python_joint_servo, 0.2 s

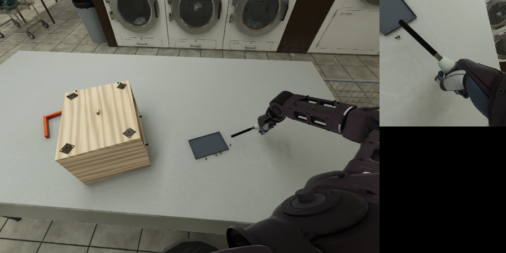R joints 26 79 -52 85 64 -53 19, 372 -505 56, -41 -14 -90, 90 -19 -38, 0, tips 30 53 86, 17 30 59, 5 29 59, -8 25 55, -18 25 53. Torso joints 694. Base. Head -26 51. Camera 118 -37 649, 56 -27 -78, -44 -90 0
arm.servo_j([0.450, 1.376, -0.913, 1.480, 1.114, -0.921, 0.334])
arm.gripper.move(0.000)
arm.move_thumb(0.030, 0.053, 0.086)
arm.move_index(0.017, 0.030, 0.059)
arm.move_middle(0.005, 0.029, 0.059)
arm.move_ring(-0.008, 0.025, 0.055)
arm.move_little(-0.018, 0.025, 0.053)
torso.move(0.694)
base.move(0.000, 0.000, 0.000)
head.move(-0.450, 0.897)

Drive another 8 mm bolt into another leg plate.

arm.servo_j([0.459, 1.369, -0.896, 1.533, 1.194, -1.073, 0.536])
arm.move_thumb(0.028, 0.056, 0.085)
arm.move_index(0.018, 0.039, 0.046)
arm.move_middle(0.004, 0.038, 0.050)
arm.move_ring(-0.009, 0.036, 0.045)
arm.move_little(-0.018, 0.034, 0.040)
head.move(-0.448, 0.897)
